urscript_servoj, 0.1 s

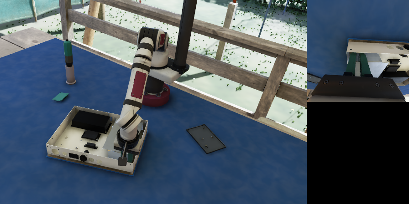R joints -23 61 67 -25 78 162, 429 172 28, -19 -14 -97, 36 -93 6, 10. Camera 969 546 768, -71 -39 -58, -54 84 9
servoj([-0.4031, 1.0598, 1.1620, -0.4281, 1.3620, 2.8263])
rq_move(223)

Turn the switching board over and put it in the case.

servoj([-0.4046, 1.0435, 1.1393, -0.4445, 1.4107, 2.8077])
